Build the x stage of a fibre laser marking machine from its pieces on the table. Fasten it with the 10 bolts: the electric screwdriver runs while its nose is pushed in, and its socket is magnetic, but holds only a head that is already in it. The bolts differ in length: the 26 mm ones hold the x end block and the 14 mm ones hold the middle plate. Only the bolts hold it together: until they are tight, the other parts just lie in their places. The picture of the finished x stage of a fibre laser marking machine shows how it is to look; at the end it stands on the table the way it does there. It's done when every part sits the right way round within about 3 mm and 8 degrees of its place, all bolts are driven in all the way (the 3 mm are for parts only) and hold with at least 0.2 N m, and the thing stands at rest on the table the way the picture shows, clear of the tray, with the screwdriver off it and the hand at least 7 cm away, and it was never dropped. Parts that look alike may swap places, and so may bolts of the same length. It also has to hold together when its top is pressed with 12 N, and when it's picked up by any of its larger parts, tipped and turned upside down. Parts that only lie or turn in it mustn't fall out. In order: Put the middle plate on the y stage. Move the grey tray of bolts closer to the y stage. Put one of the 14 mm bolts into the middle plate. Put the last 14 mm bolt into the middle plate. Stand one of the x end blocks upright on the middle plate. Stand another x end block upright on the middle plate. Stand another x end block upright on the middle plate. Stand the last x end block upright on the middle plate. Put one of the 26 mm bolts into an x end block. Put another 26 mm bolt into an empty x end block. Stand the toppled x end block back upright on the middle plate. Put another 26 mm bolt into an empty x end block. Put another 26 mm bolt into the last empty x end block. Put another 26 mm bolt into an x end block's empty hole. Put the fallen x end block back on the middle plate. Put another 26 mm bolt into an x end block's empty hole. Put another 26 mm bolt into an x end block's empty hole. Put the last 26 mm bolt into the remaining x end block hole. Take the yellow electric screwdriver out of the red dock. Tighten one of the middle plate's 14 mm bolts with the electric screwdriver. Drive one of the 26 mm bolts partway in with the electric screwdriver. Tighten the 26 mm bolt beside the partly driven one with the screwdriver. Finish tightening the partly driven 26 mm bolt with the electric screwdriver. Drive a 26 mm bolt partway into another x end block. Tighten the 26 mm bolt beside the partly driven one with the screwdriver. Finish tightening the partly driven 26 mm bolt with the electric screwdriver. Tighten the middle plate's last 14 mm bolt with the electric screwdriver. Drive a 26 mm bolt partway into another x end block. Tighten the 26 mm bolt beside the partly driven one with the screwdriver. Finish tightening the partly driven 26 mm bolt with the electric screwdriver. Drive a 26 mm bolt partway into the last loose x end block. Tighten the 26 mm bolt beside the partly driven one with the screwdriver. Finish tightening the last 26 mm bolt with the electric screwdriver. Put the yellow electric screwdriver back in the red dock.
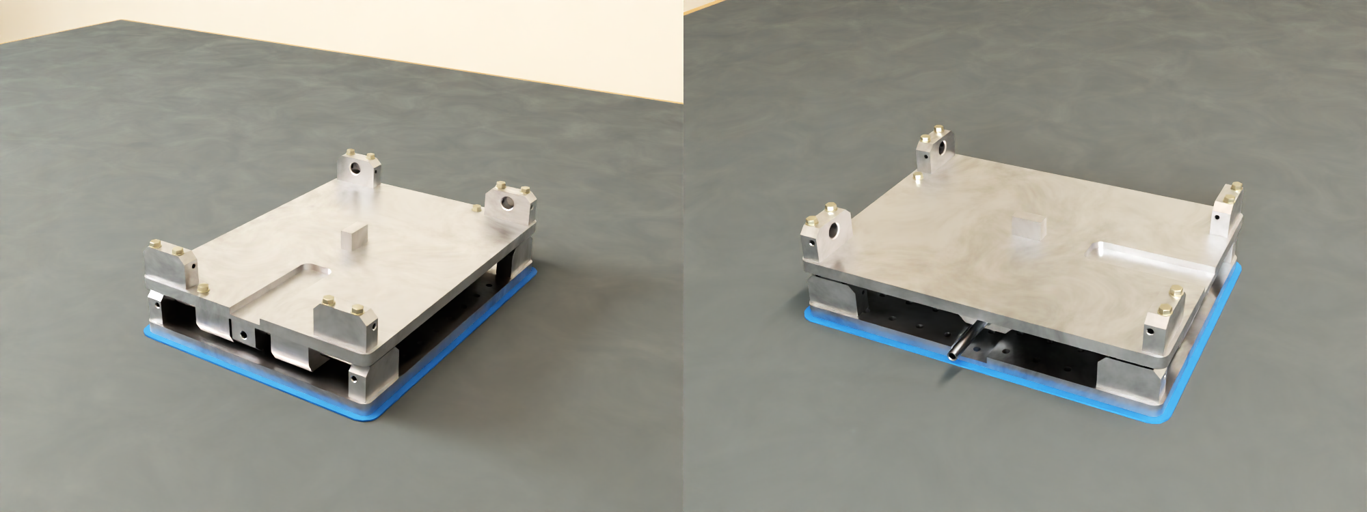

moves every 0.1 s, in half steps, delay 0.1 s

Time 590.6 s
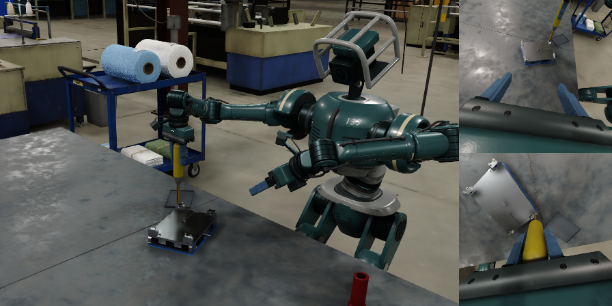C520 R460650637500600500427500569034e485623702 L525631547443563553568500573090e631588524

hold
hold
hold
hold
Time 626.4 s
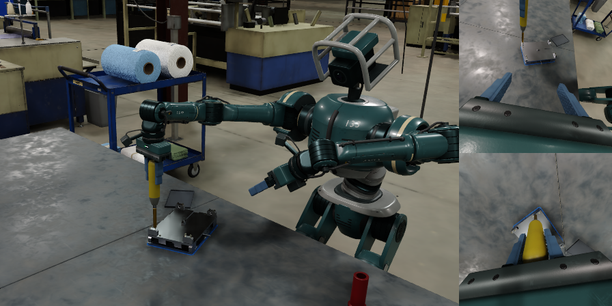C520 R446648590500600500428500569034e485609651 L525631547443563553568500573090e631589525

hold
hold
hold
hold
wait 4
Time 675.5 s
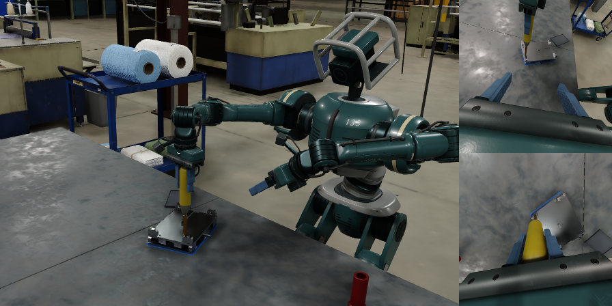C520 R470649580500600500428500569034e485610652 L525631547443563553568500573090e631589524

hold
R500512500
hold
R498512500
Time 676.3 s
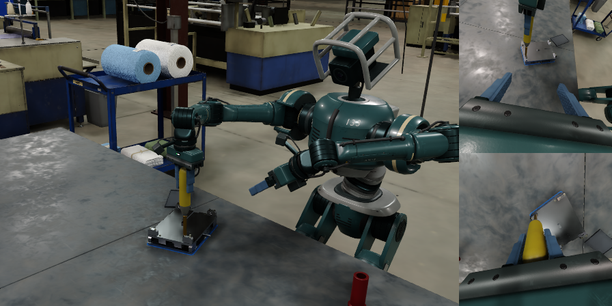C520 R470650581500600500428500569034e485610651 L525631547443563553568500573090e631589524

R502512498
R502512500
hold
R498512500
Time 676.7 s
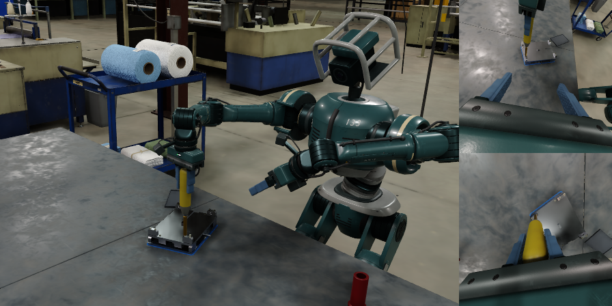C520 R470650581500600500428500569034e485610652 L525631547443563553568500573090e631589524

hold
hold
hold
hold
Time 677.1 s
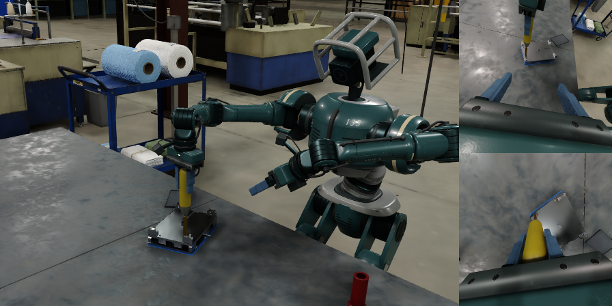C520 R470650581500600500428500569034e485610652 L525631547443563553568500573090e631589524

Re500518500
R500506500
R500498498
R500490498
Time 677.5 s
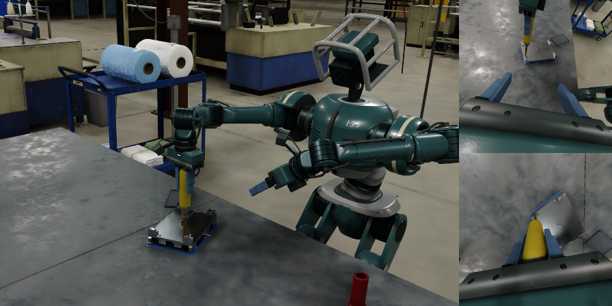C520 R470650581500600500428500569034e485612651 L525631547443563553568500573090e631590525

R500486498
R500480500
R502474500
R502484500
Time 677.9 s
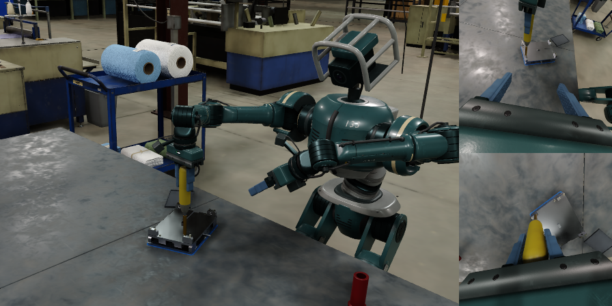C520 R470647580500600500428500569034e485610651 L525631547443563553568500573090e631589525

hold
hold
hold
R500496500
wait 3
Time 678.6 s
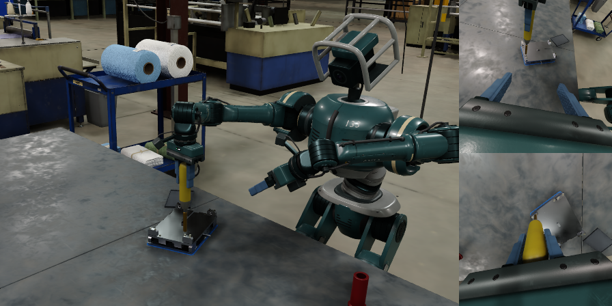C520 R470645580500600500428500569034e485610651 L525631547443563553568500573090e631589525

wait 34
R504498498
R512500497
R521500494
R521502494
R515504495
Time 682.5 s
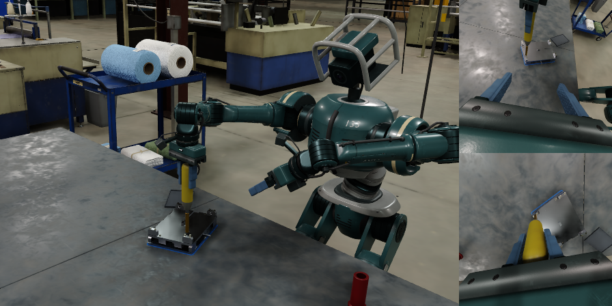C520 R472646580500600500428500569034e485610650 L525631547443563553568500573090e631589525

R506504499
R502504500
R500504500
R500502500
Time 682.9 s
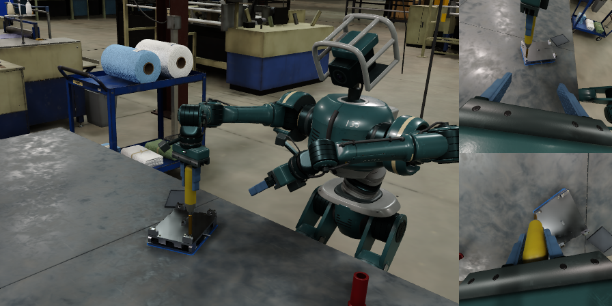C520 R474647579500600500427500569034e485611650 L525631547443563553568500573090e631589525

hold
hold
R500500500
hold
hold
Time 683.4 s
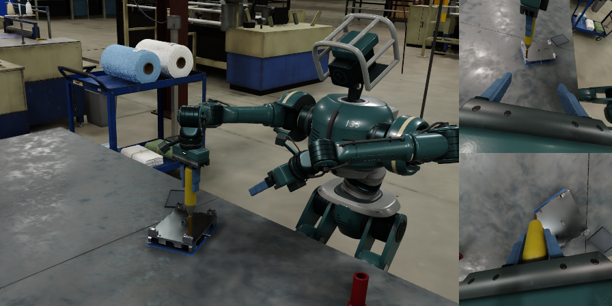C520 R474648579500600500428500569034e485611650 L525631547443563553568500573090e631589525

hold
hold
hold
hold
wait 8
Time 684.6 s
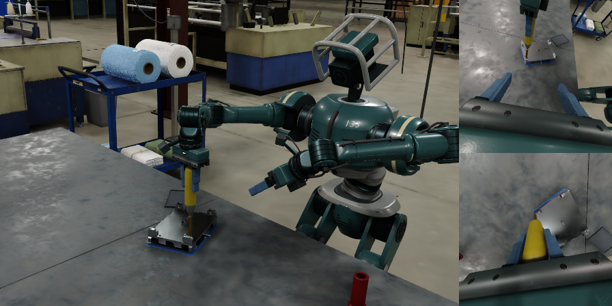C520 R474648579500600500428500569034e485611650 L525631547443563553568500573090e631589525

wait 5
R500500502
R500498504
hold
R498498502
hold
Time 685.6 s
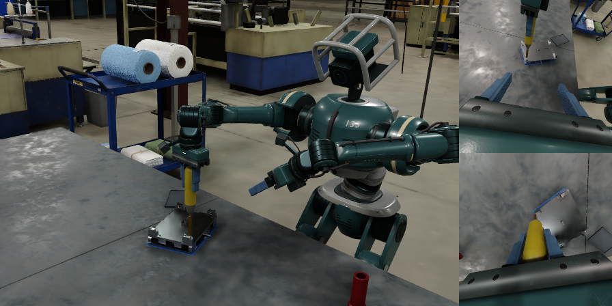C520 R474648579500600500427500569034e485611651 L525631547443563553568500573090e631589525

hold
hold
hold
hold
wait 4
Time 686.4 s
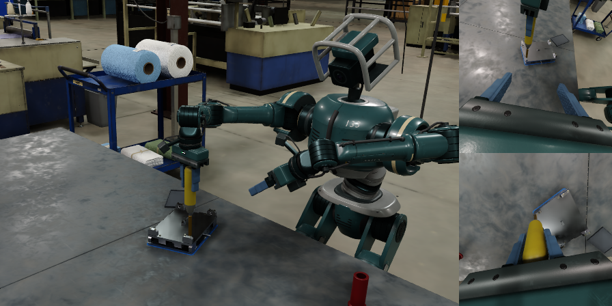C520 R474648580500600500428501569034e485611651 L525631547443563553568500573090e631589525

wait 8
R500500500
R500504500
R500508500
R500510500
R500510498
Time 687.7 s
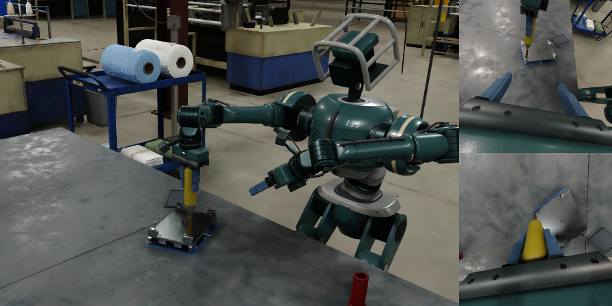C520 R474648579500600500428500569034e485611651 L525631547443563553568500573090e631589525

R500510498
R500510498
R500510500
R500512500
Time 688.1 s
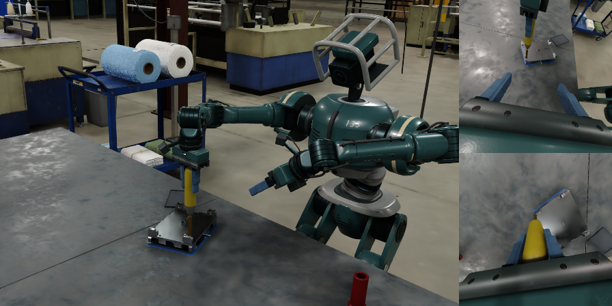C520 R474649579500600500428500569034e485611650 L525631547443563553568500573090e631589525

hold
hold
R498512500
hold
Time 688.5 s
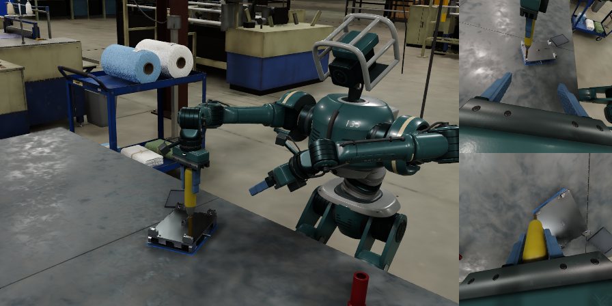C520 R474649579500600500427500569034e485612650 L525631547443563553568500573090e631589525

hold
R500510500
hold
hold
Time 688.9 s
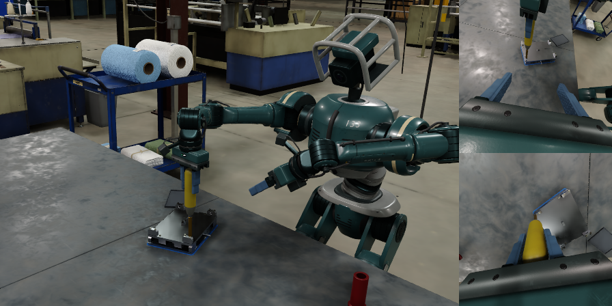C520 R474650579500600500427500569034e485612650 L525631547443563553568500573090e631589525

hold
hold
hold
R498510500
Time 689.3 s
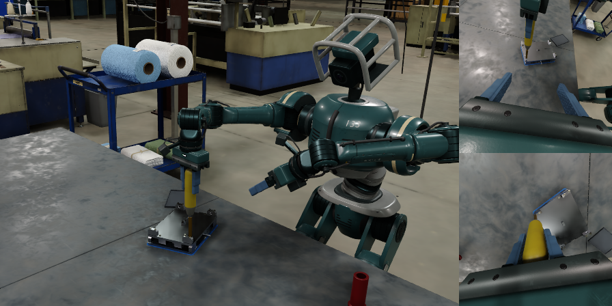C520 R474650579500600500427500569034e485612651 L525631547443563553568500573090e631589525

hold
R498512500
hold
hold
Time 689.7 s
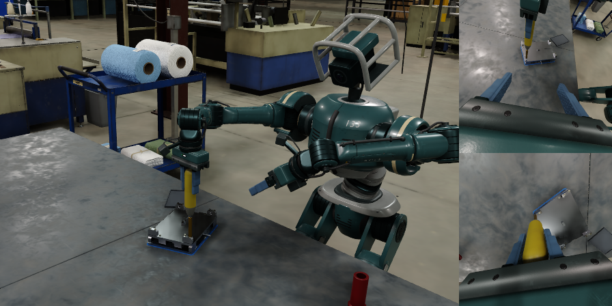C520 R474650579500600500427500569034e485612651 L525631547443563553568500573090e631589525

R500512500
hold
hold
R498512500
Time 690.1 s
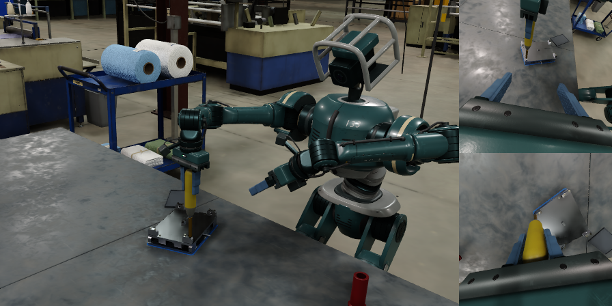C520 R474650579500600500427500569034e485612651 L525631547443563553568500573090e631589525

hold
hold
hold
R498514500
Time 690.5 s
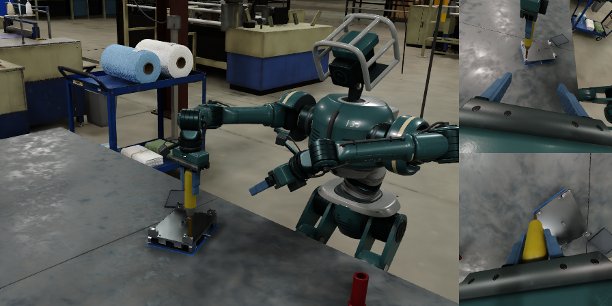C520 R474650579500600500427500569034e485612651 L525631547443563553568500573090e631589525

hold
hold
hold
hold
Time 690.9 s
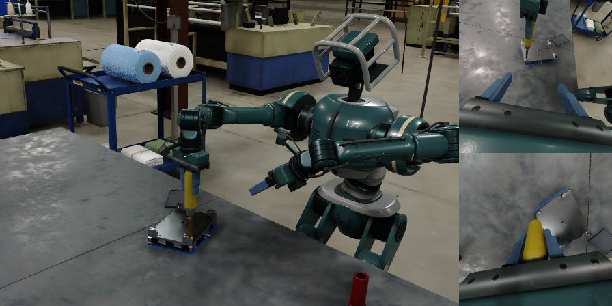C520 R474650579500600500427500569034e485612651 L525631547443563553568500573090e631589525

hold
hold
hold
hold
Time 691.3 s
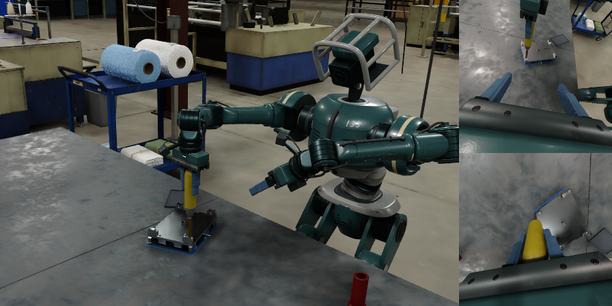C520 R474650579500600500427500569034e485612651 L525631547443563553568500573090e631589525

hold
hold
R500512500
hold
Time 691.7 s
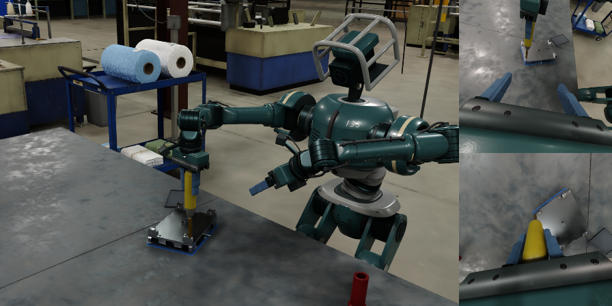C520 R474651579500600500427500569034e485612651 L525631547443563553568500573090e631589525

R498514500
hold
hold
hold
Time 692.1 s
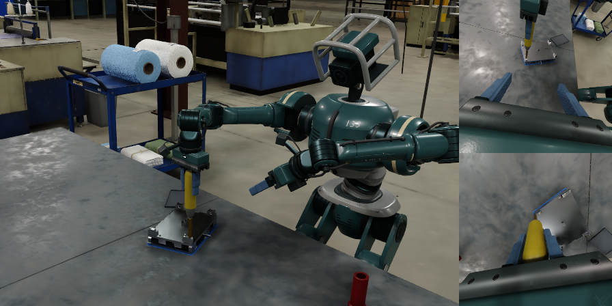C520 R474651579500600500427500569034e485612651 L525631547443563553568500573090e631589525

hold
hold
hold
hold
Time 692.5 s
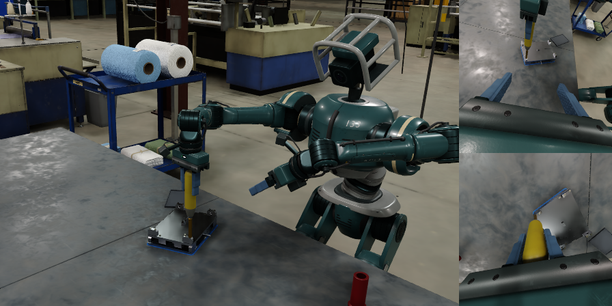C520 R474651579500600500427500569034e485613651 L525631547443563553568500573090e631589525

hold
hold
hold
R498514500
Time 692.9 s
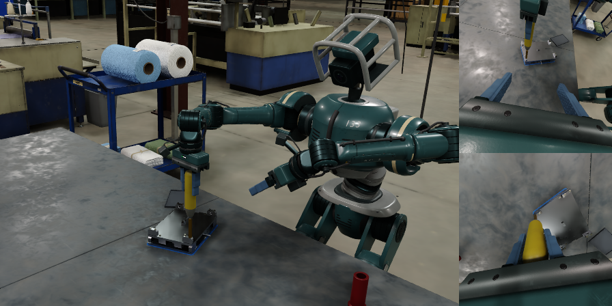C520 R474651579500600500427500569034e485613651 L525631547443563553568500573090e631589525

hold
hold
hold
hold
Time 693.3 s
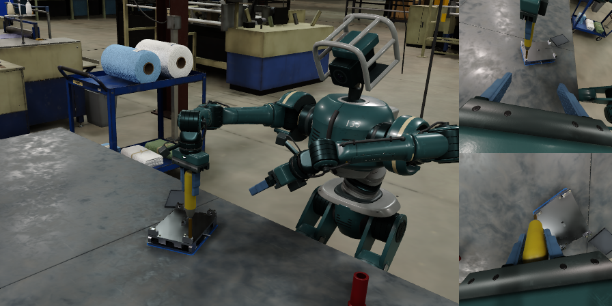C520 R474651579500600500427500569034e485613651 L525631547443563553568500573090e631589525

hold
hold
hold
hold
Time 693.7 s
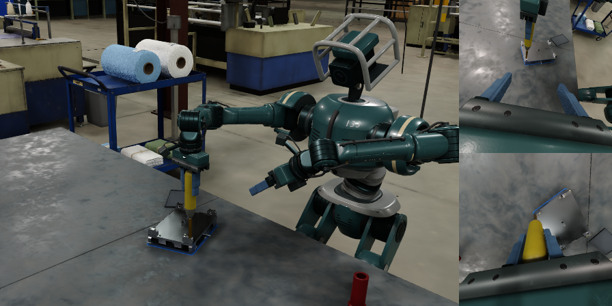C520 R474651579500600500427500569034e485613651 L525631547443563553568500573090e631589525

hold
hold
hold
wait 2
Re500520498
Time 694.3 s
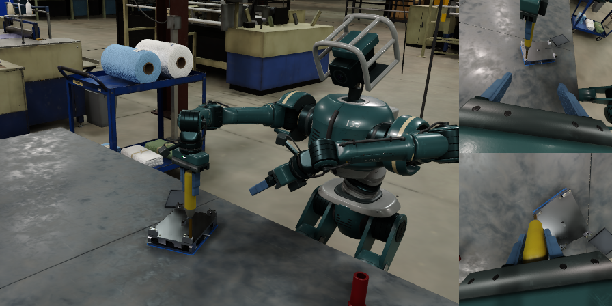C520 R474651579500600500427500569034e485613651 L525631547443563553568500573090e631589525

R500512500
R500508500
R498500500
R498492500
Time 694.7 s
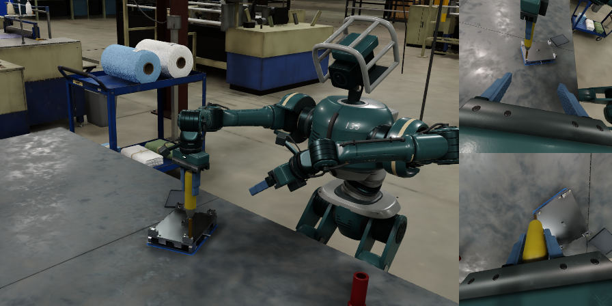C520 R474651579500600500427500569034e485614650 L525631547443563553568500573090e631590525

R496486502
R492476503e502476502
R487470509
R485478511
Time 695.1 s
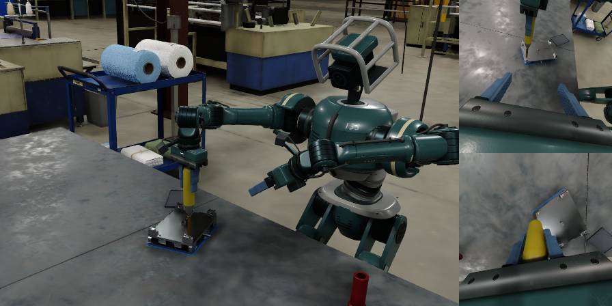C520 R473647580500600500428500569034e485612650 L525631547443563553568500573090e631591525

R485492509
R491498505
R498500502
hold
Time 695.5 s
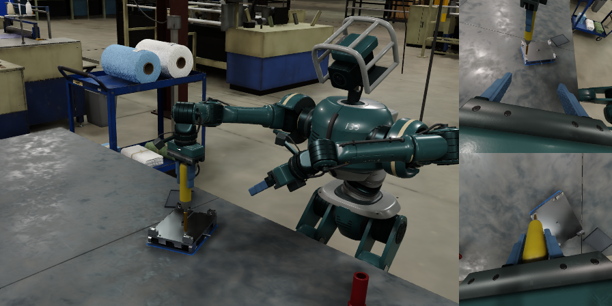C520 R470646581500600500428500569034e485610651 L525631547443563553568500573090e631591525

hold
hold
hold
R500498500
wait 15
R500498500
R500504496
R499510494
R500510496
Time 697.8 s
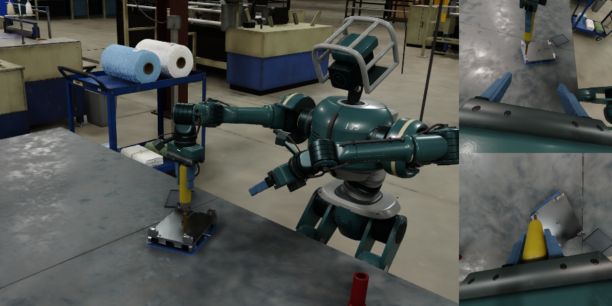C520 R470647581500600500427500569034e485611651 L525631547443563553568500573090e631591525

R500504500
hold
R500498500
R500500500
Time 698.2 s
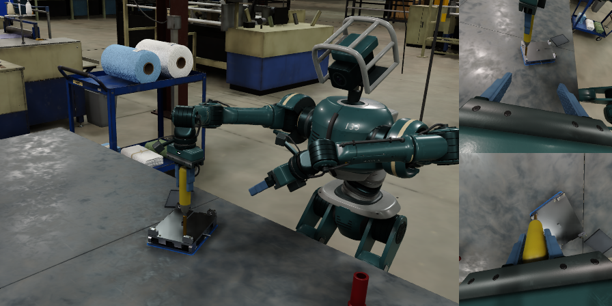C520 R470648580500600500428500569034e485611651 L525631547443563553568500573090e631591525

hold
hold
hold
hold
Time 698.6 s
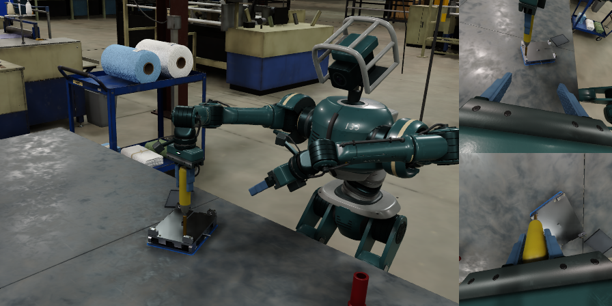C520 R470648580500600500428500569034e485611651 L525631547443563553568500573090e631591525

hold
hold
hold
hold
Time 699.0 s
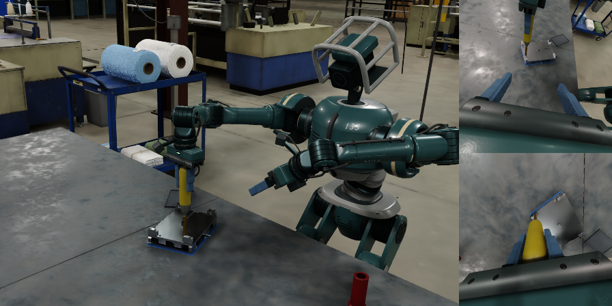C520 R470648580500600500428500569034e485611651 L525631547443563553568500573090e631591525

hold
hold
hold
hold
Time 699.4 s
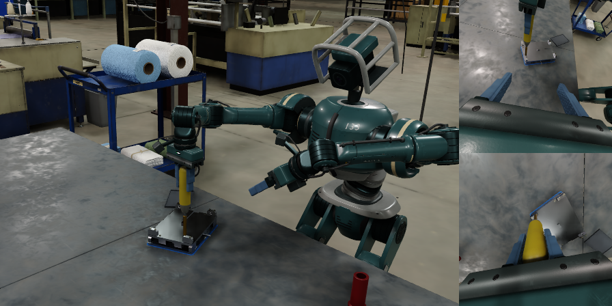C520 R470648580500600500428500569034e485611651 L525631547443563553568500573090e631591525

hold
hold
hold
hold
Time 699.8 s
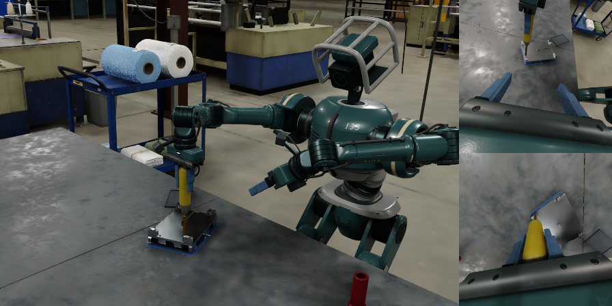C520 R470648580500600500428500569034e485611651 L525631547443563553568500573090e631591525

hold
hold
hold
R502498502
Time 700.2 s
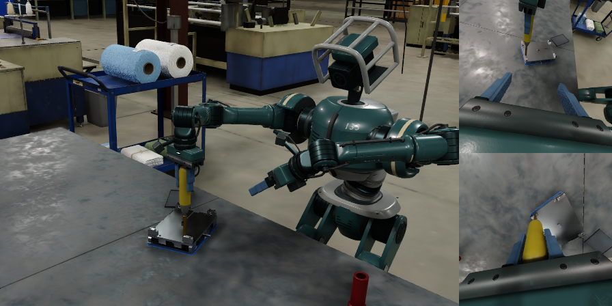C520 R470648580500600500428500569034e485611651 L525631547443563553568500573090e631591525

hold
hold
hold
R502498500
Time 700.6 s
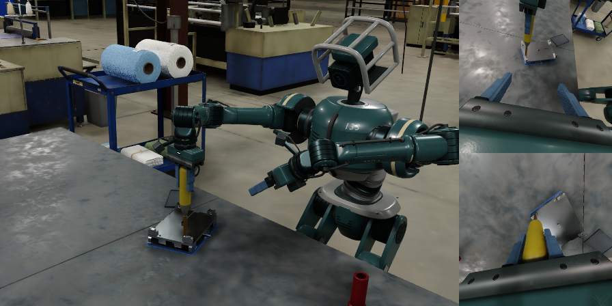C520 R470649581500600500428500569034e485612651 L525631547443563553568500573090e631591525

hold
hold
hold
hold
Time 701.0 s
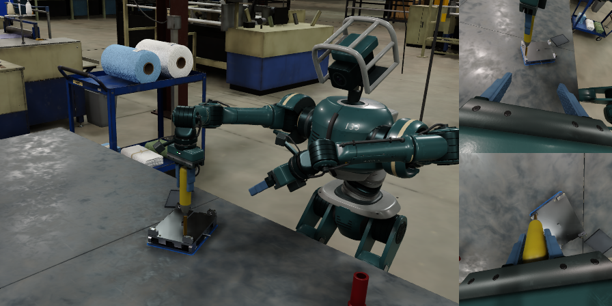C520 R470649581500600500428500569034e485612651 L525631547443563553568500573090e631591525

hold
hold
hold
hold
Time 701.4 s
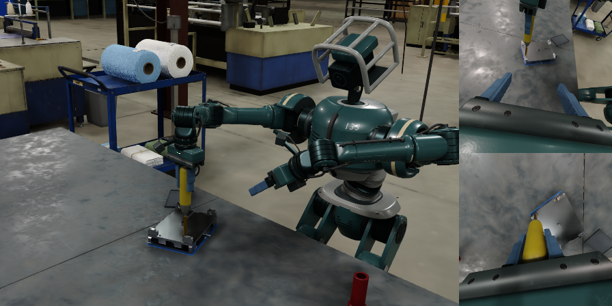C520 R470649581500600500428500569034e485612651 L525631547443563553568500573090e631591525

hold
hold
hold
hold
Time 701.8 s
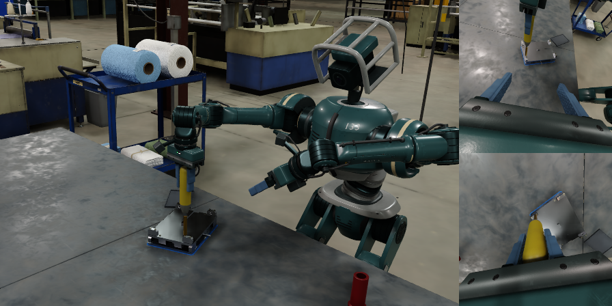C520 R470649581500600500428500569034e485612651 L525631547443563553568500573090e631591525

hold
hold
hold
hold
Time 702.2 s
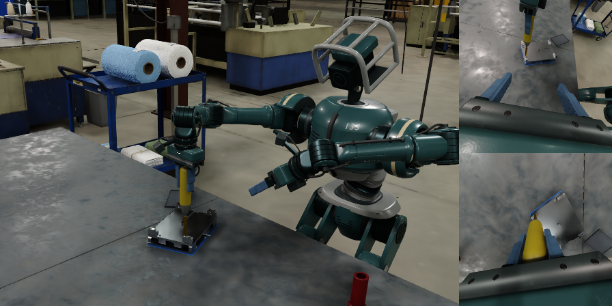C520 R470649581500600500428500569034e485612651 L525631547443563553568500573090e631591525

R500498500
R500502500
R500508500
R500510500
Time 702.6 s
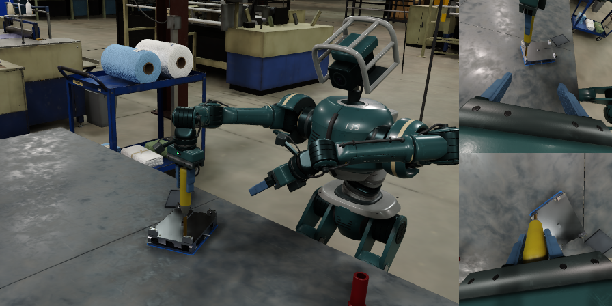C520 R470649581500600500427500569034e485612651 L525631547443563553568500573090e631591525

R498514500
hold
hold
R500510500
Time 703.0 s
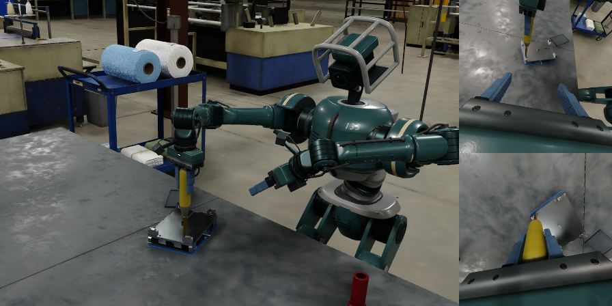C520 R470650581500600500427500569034e485612651 L525631547443563553568500573090e631591525

R500512500
hold
hold
R498512500
